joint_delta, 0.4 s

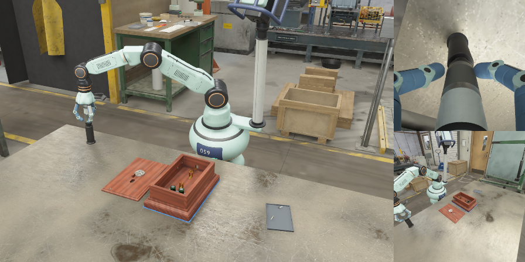R joints 66 47 59 15 68 -71, 265 -585 134, 7 0 -100, 100 0 7, 39, tips 0 -28 144, 24 14 144, -23 13 143. Torso joints 180. Base. Camera 1558 566 907, -82 -34 -45, -39 92 2

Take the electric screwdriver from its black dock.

R499501500499499501519t500491503i508505503m490507504
